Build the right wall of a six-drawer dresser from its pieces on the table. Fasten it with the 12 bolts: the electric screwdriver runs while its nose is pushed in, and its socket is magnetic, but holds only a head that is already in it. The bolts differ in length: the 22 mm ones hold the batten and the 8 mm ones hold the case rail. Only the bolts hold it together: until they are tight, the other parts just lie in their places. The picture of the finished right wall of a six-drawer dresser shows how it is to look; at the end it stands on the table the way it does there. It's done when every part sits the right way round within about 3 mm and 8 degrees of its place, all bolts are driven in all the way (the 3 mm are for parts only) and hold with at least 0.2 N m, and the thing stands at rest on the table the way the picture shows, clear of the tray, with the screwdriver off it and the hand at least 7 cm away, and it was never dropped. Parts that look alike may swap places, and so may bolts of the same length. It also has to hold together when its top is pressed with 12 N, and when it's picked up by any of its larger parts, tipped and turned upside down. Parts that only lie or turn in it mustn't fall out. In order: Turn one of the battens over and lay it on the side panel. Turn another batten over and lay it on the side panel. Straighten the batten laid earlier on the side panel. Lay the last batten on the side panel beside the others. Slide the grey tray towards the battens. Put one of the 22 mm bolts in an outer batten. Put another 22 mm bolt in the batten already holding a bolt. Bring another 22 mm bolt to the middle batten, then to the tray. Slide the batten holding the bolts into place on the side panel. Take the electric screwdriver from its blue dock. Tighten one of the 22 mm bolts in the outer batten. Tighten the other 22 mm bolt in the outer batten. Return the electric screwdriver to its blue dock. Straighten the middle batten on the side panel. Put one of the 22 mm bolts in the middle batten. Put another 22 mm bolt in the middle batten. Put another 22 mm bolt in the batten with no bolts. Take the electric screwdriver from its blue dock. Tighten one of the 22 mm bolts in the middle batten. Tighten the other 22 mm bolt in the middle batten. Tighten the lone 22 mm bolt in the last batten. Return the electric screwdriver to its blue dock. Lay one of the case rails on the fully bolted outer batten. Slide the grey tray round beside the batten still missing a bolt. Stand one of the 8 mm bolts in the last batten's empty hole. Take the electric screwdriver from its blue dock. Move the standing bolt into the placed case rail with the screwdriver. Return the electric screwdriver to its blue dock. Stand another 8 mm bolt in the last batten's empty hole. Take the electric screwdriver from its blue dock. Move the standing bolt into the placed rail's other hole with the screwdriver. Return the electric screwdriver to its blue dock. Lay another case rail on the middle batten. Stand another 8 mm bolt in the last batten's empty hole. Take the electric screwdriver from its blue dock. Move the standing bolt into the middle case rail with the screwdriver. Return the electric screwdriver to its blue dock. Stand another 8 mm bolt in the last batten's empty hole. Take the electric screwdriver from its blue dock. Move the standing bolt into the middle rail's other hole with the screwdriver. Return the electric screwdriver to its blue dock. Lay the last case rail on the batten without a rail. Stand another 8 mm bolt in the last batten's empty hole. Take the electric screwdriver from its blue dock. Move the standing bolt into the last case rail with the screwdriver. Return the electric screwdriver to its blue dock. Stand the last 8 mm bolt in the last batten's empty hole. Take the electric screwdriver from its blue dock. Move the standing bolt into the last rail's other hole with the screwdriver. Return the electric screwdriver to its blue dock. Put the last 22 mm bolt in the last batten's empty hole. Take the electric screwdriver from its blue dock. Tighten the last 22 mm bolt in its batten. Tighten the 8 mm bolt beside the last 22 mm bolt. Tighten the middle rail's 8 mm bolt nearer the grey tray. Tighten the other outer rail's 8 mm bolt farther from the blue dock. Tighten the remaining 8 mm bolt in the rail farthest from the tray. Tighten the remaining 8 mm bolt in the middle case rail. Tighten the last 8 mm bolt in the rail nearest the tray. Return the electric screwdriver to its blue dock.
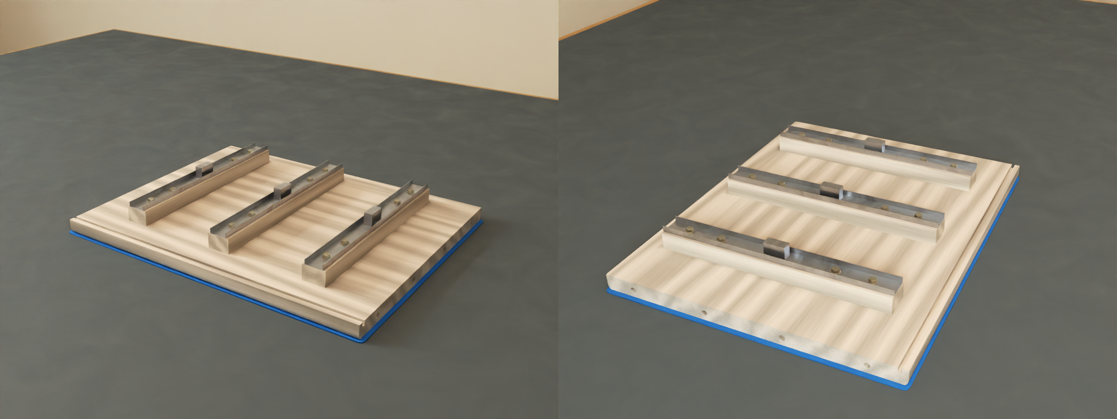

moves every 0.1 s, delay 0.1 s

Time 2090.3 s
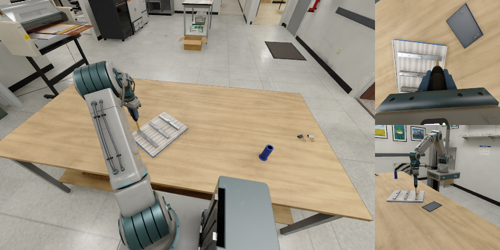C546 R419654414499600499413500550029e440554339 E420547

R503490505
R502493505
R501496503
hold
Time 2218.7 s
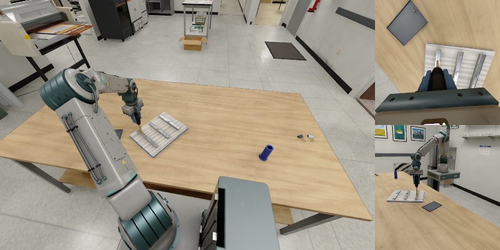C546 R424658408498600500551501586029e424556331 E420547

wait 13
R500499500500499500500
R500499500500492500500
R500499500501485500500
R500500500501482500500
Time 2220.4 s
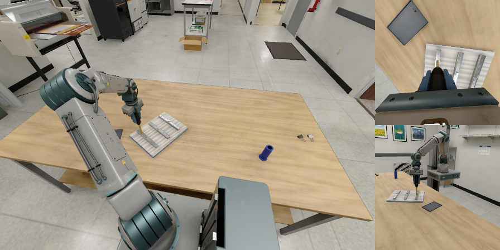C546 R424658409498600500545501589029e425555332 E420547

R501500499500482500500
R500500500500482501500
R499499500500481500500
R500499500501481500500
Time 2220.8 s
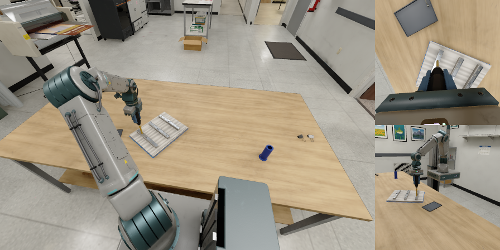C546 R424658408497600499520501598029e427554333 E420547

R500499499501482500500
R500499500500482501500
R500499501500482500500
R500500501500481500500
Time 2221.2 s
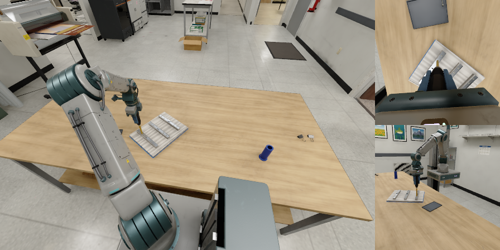C546 R424658408497600499497501600029e429554333 E420547

R501500499501481500500
R500500500501482501500
R499500500501482500500
R499500500500482500500
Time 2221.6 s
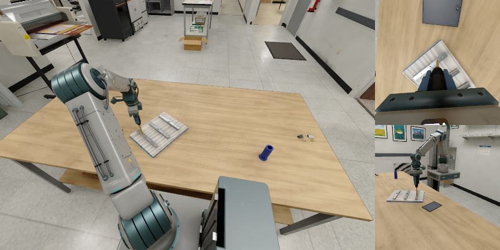C546 R424658408497600498469501595029e432553335 E420547

R500500500500483500500
R500500500501490501500
hold
hold
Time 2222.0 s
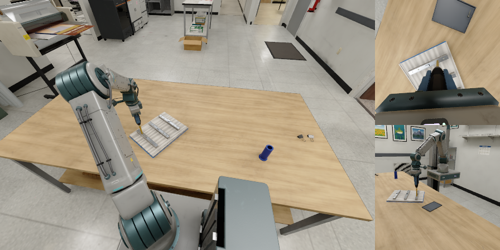C546 R424658408498600498451501587029e433553335 E420547

R500500500500500500500
hold
R500500500
hold
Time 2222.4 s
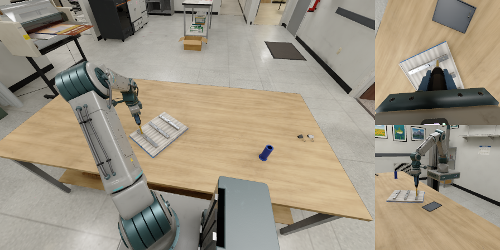C546 R424658408498600498451501587029e433553335 E420547

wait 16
R500499500
R500497500
R500495500
R500492500
R500489500
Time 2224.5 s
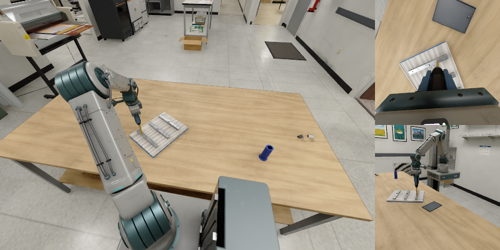C546 R424657408498600498451501587029e433552334 E420547

R503487497
R507486494
R515488488
R523492482
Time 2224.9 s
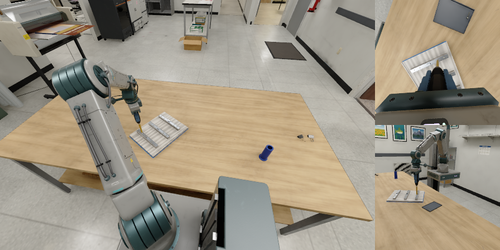C546 R425653407498600498451501587029e435548331 E420547

R531495477
R535497474
R536499473
R535501473
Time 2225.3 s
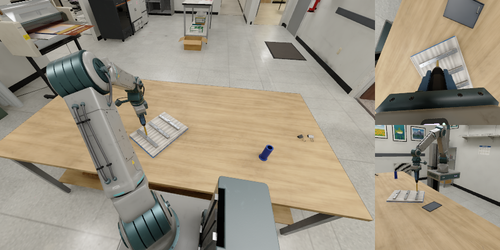C546 R438651397497600498451500587029e442540325 E420547

R529502477
R522503482
R513504489
R506504495
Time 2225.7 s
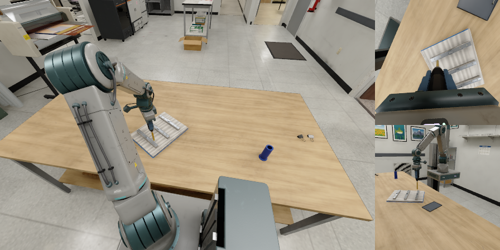C546 R448652390497600498451500587029e446537323 E420547

R502503499
hold
hold
hold
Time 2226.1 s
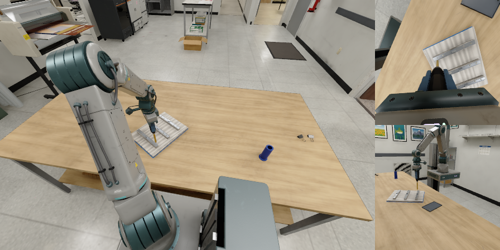C546 R450654388498600498451501587029e446537323 E420547

hold
hold
hold
hold
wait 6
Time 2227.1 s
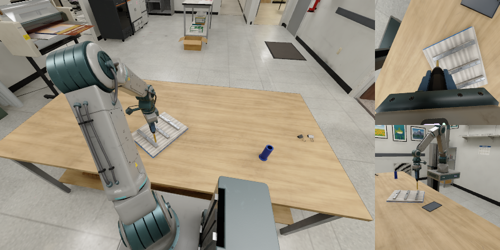C546 R450654388498600498451501587029e446537323 E420547

hold
hold
hold
hold
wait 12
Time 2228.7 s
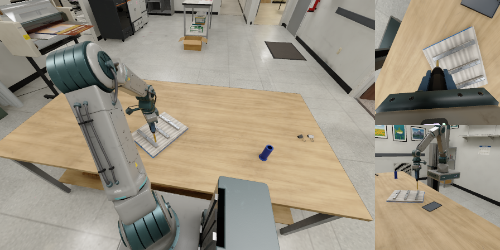C546 R450654388498600498451501587029e446537323 E420547

hold
hold
hold
hold
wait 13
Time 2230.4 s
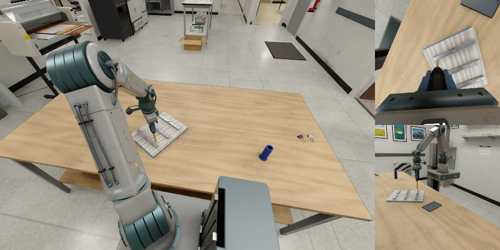C546 R450654388498600498451501587029e446537323 E420547

hold
hold
hold
hold
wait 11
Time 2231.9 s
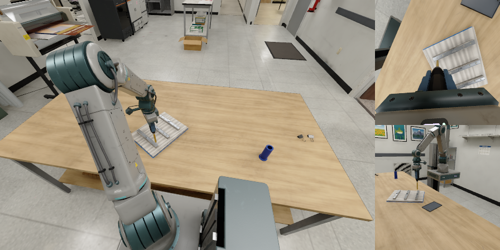C546 R450654388498600498451501587029e446537323 E420547

hold
hold
hold
hold
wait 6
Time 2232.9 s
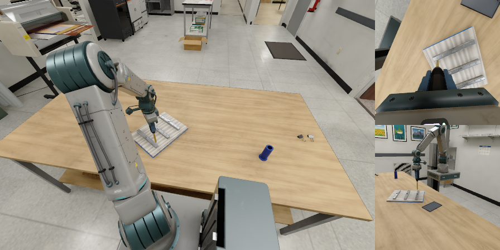C546 R450654388498600498451501587029e446537323 E420547

hold
hold
hold
hold
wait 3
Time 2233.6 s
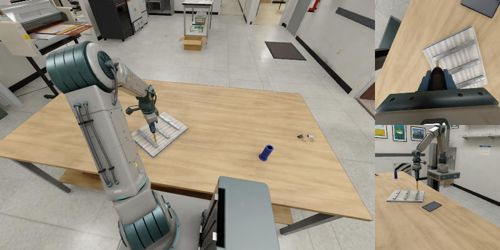C546 R450654388498600498451501587029e446537323 E420547

R498500499
R497501498
R496502498
R497502498
R497502498
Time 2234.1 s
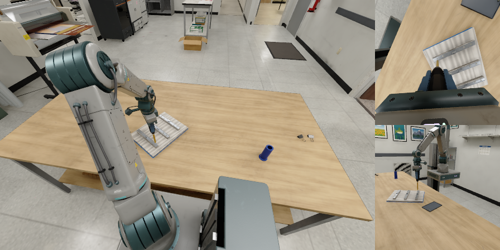C546 R449654388498600498451501587029e446537323 E420547

R497501498
R498501498
R499501499
R500501499
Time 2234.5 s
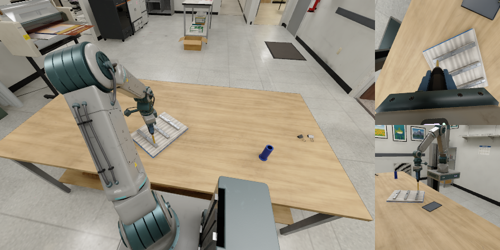C546 R448655387498600498451501587029e445537323 E420547

R500501499
R501501499
R501501500
hold
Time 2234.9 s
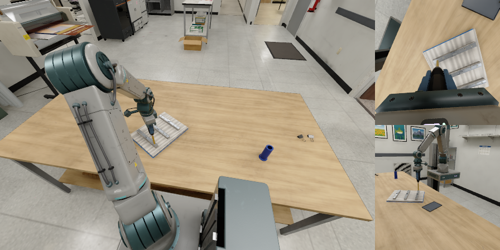C546 R448656387498600498451501587029e445538323 E420547

R500501500
R500501500
R500501500
R500501500
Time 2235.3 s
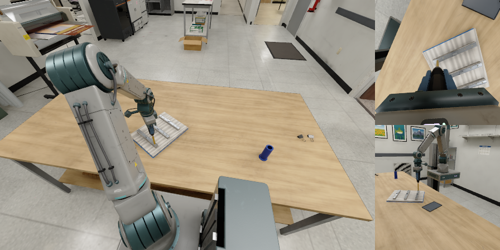C546 R448657387498600498451501587029e445538324 E420547

R500501500
R500501500
R500499500
hold
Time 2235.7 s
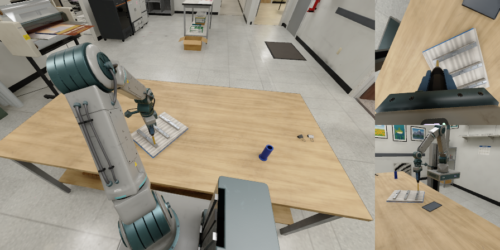C546 R448657387498600498451501587029e445538324 E420547

hold
hold
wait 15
R501499501
R500500500
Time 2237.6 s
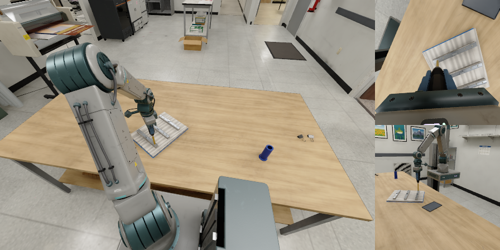C546 R448657387498600498451501587029e445538324 E420547

hold
R498500499
hold
R500499499
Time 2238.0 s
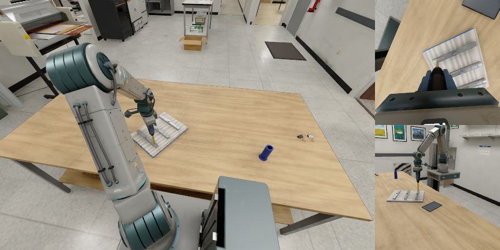C546 R447657387498600498451501587029e445538324 E420547

hold
R502500499
R502500500
hold
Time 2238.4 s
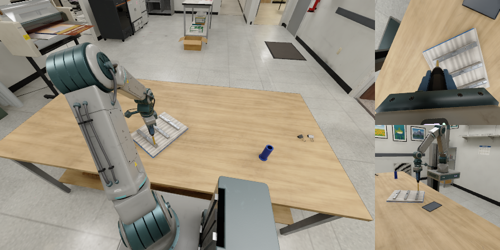C546 R448657387497600498451500587029e445538324 E420547

R499499501
hold
R498499501
R499500500
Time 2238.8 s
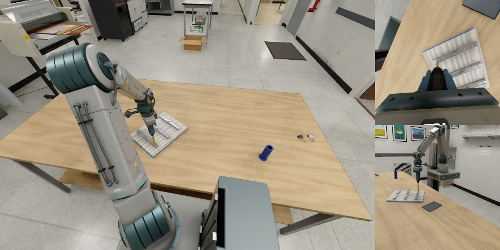C546 R448657387498600498451501587029e445538324 E420547

R500500499
R501499499
R501499499
hold
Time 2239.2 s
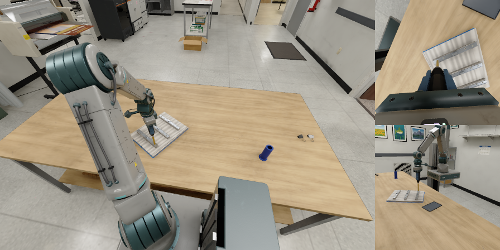C546 R448657387498600498451501587029e445538324 E420547

hold
R500499500
R500500501
hold
hold
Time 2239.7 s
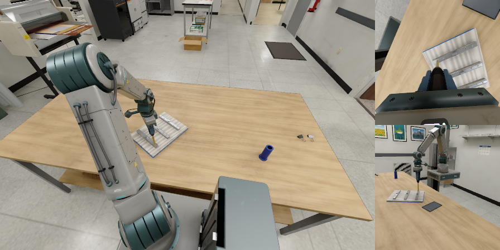C546 R448657387498600498451501587029e445538324 E420547

R500500500
hold
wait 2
Re490502498
hold
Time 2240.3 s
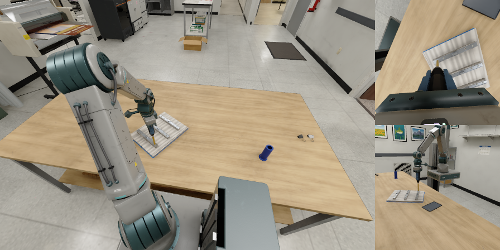C546 R448657387497600498451501587029e444538324 E420547

hold
hold
hold
hold
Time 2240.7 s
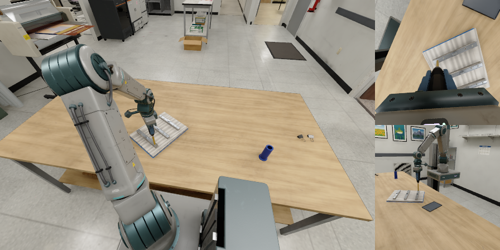C546 R448657387498600498451501587029e442539324 E420547

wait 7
R500501500
R500503500
R500505500
R500507500
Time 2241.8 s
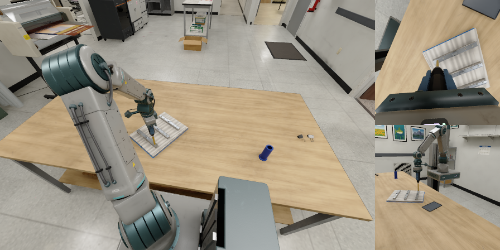C546 R448658387498600498451501587029e442539324 E420547

hold
hold
hold
hold
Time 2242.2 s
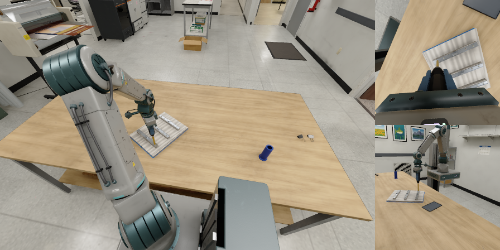C546 R448658387498600498451501587029e442539324 E420547

hold
hold
hold
hold
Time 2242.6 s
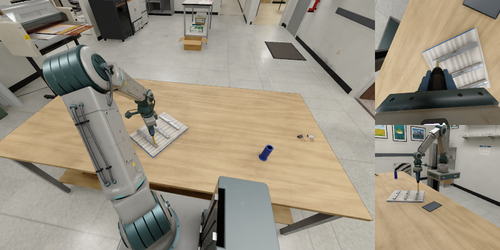C546 R448658387498600498451501587029e442539324 E420547

hold
hold
hold
hold
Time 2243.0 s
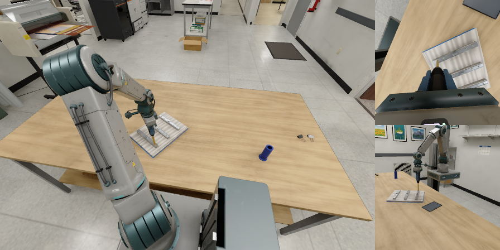C546 R448659387498600498451501587029e442539324 E420547

R500502500
R500500500
R500499500
R500499500
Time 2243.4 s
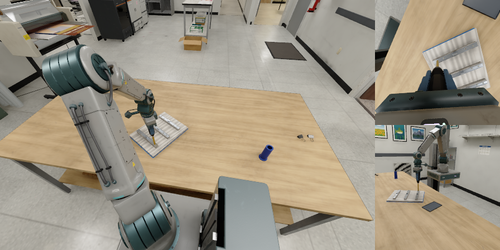C546 R448658387498600498451501587029e442539324 E420547

hold
hold
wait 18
R500499500
R500497500
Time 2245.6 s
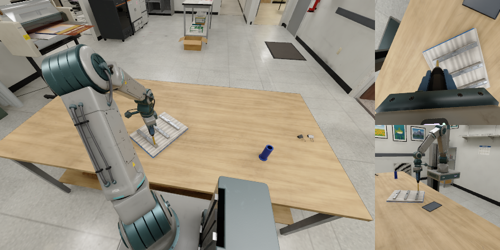C546 R448658387498600498451501587029e442539324 E420547

R501494500
R502490501
R504487502
R504487503
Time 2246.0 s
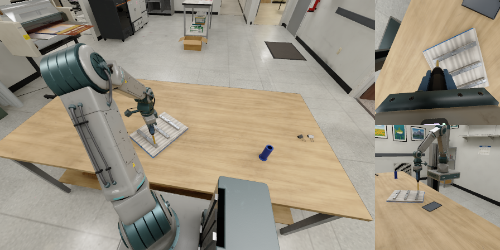C546 R448655387498600498451500587029e443538323 E420547

R505489503
R505492503
R504495502
hold
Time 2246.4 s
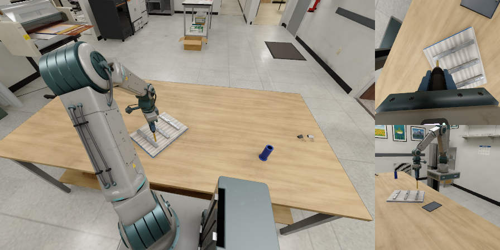C546 R450652389498600498451501587029e444537322 E420547

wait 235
R499499500
R496499502
R491500505
R483500510
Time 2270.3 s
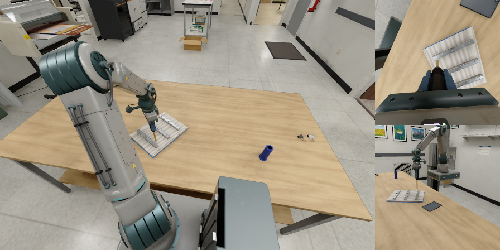C546 R449652389498600498451501587029e443537322 E420547

R476500515
R469499519
R466499522
R463498523
